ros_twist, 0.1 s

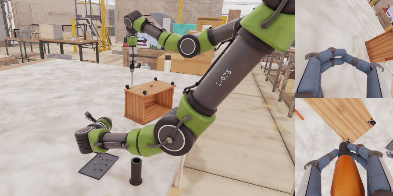R 787 -303 331, -3 0 -100, -68 73 2, 19, tips 0 -19 144, 12 17 145, -12 18 145. L 698 62 91, 65 -57 -51, -30 -80 52, 0, tips 0 5 129, 12 -3 131, -12 -5 131. Base. Camera 85 676 565, 48 -80 -35, -85 -53 4

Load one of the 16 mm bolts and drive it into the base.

right_twist: {linear: {x: -0.002, y: -0.004, z: -0.016}, angular: {x: 0.00, y: 0.00, z: 0.00}}
right_gripper: {position: 0.004}
right_thumb: {thumb_x: 0.000, thumb_y: 0.000, thumb_z: 0.000}
right_index: {index_x: 0.000, index_y: 0.000, index_z: 0.000}
right_middle: {middle_x: 0.000, middle_y: 0.000, middle_z: 0.000}
left_twist: {linear: {x: 0.000, y: 0.000, z: 0.000}, angular: {x: 0.00, y: 0.00, z: 0.00}}
left_gripper: {position: 0.000}
left_thumb: {thumb_x: 0.000, thumb_y: 0.000, thumb_z: 0.000}
left_index: {index_x: 0.000, index_y: 0.000, index_z: 0.000}
left_middle: {middle_x: 0.000, middle_y: 0.000, middle_z: 0.000}
cmd_vel: {linear: {x: 0.000, y: 0.000}, angular: {z: 0.00}}
